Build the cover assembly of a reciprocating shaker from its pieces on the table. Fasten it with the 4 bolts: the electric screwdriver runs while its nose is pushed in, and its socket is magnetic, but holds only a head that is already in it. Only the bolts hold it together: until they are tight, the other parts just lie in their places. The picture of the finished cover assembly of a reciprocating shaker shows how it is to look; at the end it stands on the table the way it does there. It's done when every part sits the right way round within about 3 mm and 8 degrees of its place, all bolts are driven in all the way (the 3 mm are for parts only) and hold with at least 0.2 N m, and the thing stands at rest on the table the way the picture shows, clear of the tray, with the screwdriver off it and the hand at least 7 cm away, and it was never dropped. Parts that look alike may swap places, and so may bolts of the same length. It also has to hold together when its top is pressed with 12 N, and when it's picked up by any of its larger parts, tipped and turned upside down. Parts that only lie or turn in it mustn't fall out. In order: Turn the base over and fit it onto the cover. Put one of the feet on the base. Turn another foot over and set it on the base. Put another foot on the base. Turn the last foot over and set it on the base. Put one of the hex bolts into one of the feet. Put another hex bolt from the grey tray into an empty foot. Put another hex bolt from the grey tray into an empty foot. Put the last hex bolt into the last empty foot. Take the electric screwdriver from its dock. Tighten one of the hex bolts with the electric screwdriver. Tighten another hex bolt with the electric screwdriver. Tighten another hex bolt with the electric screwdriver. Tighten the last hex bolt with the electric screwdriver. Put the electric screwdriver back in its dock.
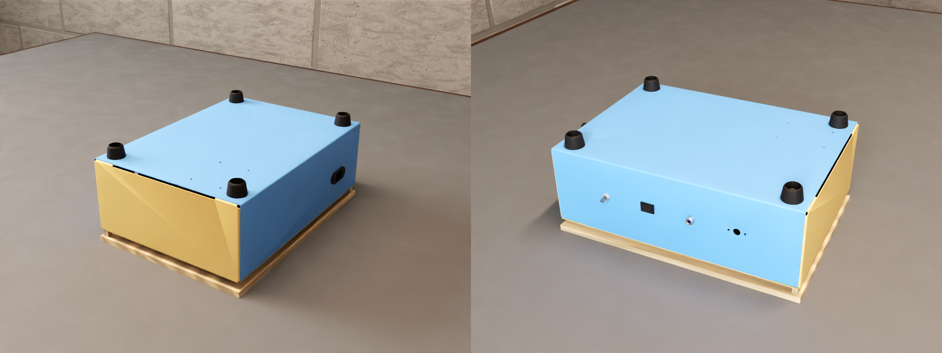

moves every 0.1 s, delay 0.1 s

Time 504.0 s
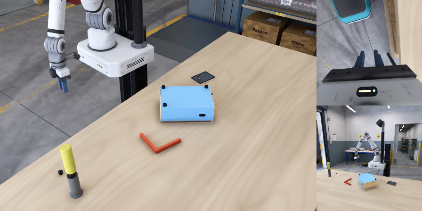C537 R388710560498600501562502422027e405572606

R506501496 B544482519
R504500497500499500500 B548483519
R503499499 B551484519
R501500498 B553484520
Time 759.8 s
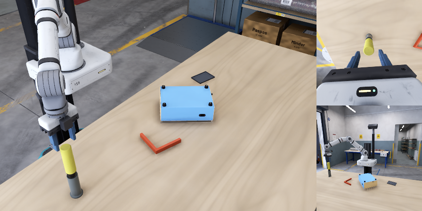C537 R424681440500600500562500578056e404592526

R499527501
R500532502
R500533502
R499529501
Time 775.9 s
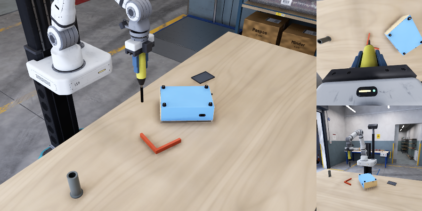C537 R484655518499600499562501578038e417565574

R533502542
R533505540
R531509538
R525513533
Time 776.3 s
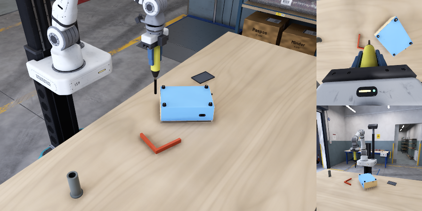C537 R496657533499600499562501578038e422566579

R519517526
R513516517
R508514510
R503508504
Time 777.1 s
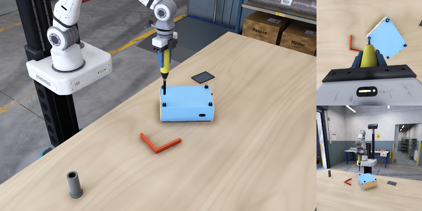C537 R506667545500600500562500578038e429569581

hold
hold
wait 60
R499500500
R499504500
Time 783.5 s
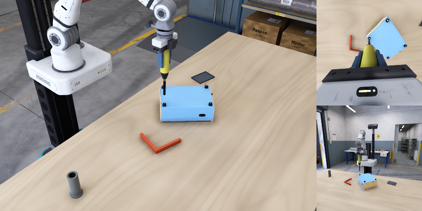C537 R506667545500600500562500578038e429569581

R500510500
R500515501
R500518501
R500517502
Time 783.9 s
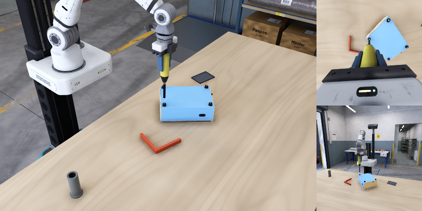C537 R506672545499600500562501578038e431569580

R500514502
R500509501
R499504500
R499502500
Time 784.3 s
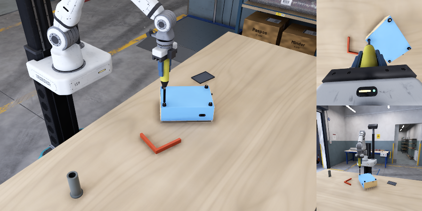C537 R506678546499600500562501579038e433571579

R499501500
R499501500
hold
hold
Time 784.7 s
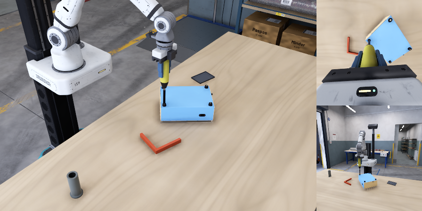C537 R506679546500600500562500578038e434571579

hold
R499498502
hold
R498499501
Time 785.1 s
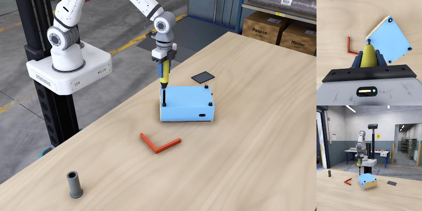C537 R505679546500600500562501578038e434571579

hold
R499499499
R500499498
R501499499
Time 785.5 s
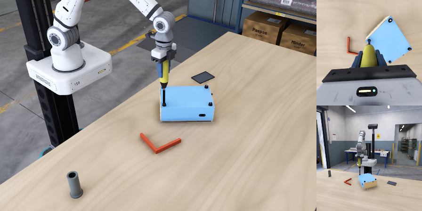C537 R505679546500600500562500578038e433571579

R502499500
hold
R501498501
R500498502
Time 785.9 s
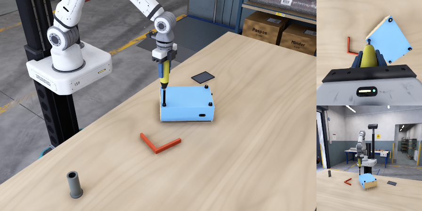C537 R506679546499600500562501578038e434571579

hold
hold
R499498501
R499498500
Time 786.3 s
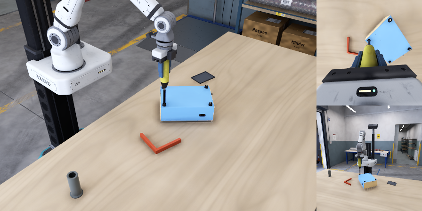C537 R506679546500600499562501578038e434571579

hold
R500498498
R500498498
R500498498
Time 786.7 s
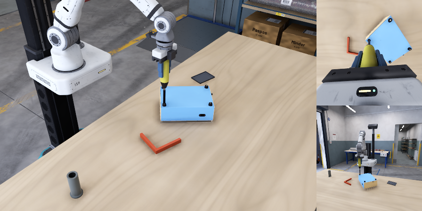C537 R506679546500600500562500578038e434571579

R500499498
R501499498
hold
R500499500
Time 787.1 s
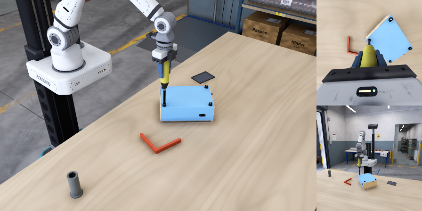C537 R506679545500600500562500578038e434572578

R499499501
hold
R499499500
hold
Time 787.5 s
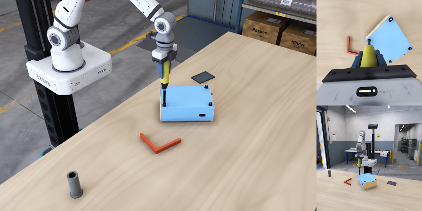C537 R506679545500600500562500578038e434572578

hold
hold
hold
hold
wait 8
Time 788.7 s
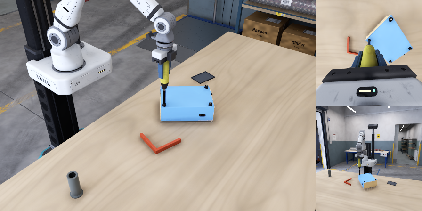C537 R506680545500600500562500578038e434572578

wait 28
R500499500
R500501500
R500503500
R500505500
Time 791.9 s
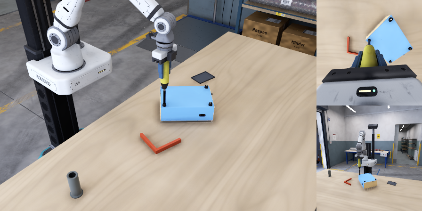C537 R506680545500600500562500578038e434572578

hold
hold
R500503500
hold
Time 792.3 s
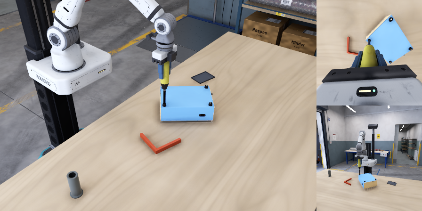C537 R506680545500600500562500578038e435572578

R500504500
hold
hold
R500504500
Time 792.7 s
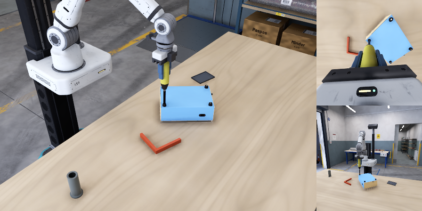C537 R506681545500600500562500578038e435572578

hold
hold
hold
hold
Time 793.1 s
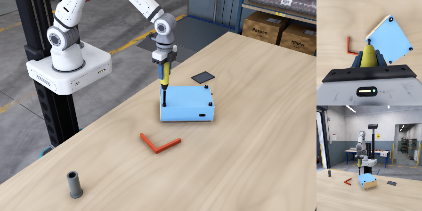C537 R506681545500600500562500579038e435572578

R499504500
hold
R500504500
hold
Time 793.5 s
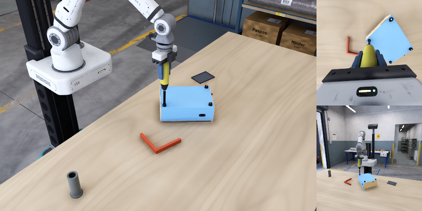C537 R506681545500600500562500579038e435572578

R500504500
hold
hold
R500504500
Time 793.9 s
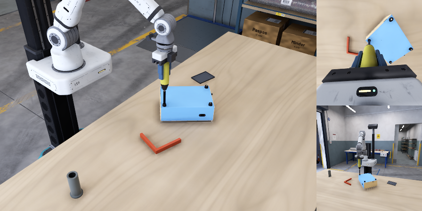C537 R506681545500600500562500579038e435572578

hold
hold
R500504500
hold
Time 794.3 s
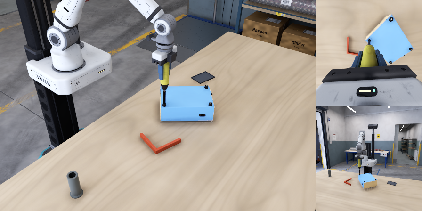C537 R506681545500600500562500579038e435572578

hold
R500504500
hold
hold
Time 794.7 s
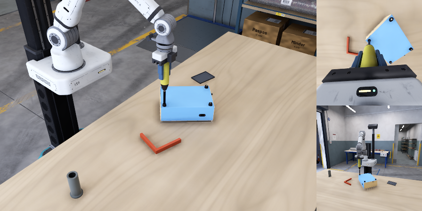C537 R506681545500600500562500579038e435572578

R500504500
hold
R500505500
hold
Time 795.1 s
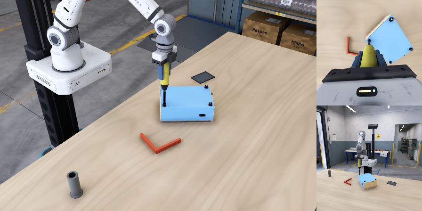C537 R506682545500600500562500579038e435572578

R500504500
hold
hold
hold
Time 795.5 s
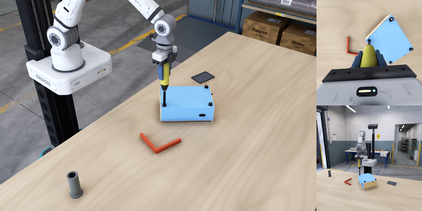C537 R506682545500600500562500579038e435572578

R499504500
hold
R500504500
hold
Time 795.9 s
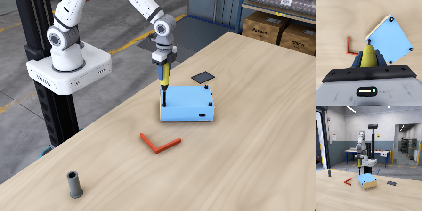C537 R506682545500600500562500579038e435572578

R500505500
hold
hold
R500504500
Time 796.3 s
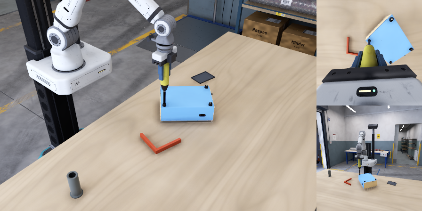C537 R506682545500600500562500579038e435572578

hold
hold
hold
R500504500
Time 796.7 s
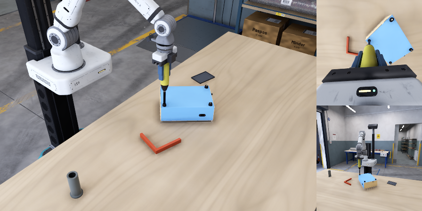C537 R506682545500600500561500579038e435572578

hold
hold
hold
R500505500
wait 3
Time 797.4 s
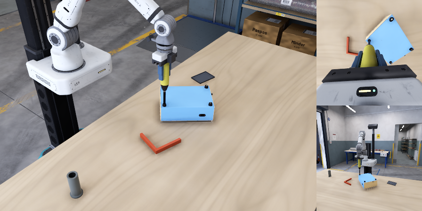C537 R506682545500600500562500579038e436573578

hold
hold
hold
hold
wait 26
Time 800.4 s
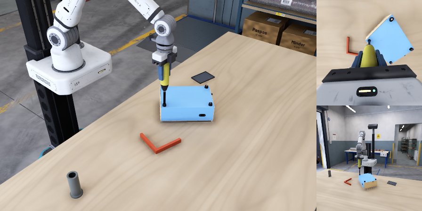C537 R506682545500600500562500579038e436573578

hold
hold
hold
hold
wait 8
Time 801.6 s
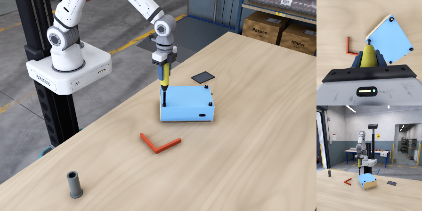C537 R506682545500600500562500579038e436573578

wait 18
R500504500
R500500500
R500495500
R499485504
R498476509
R496465520
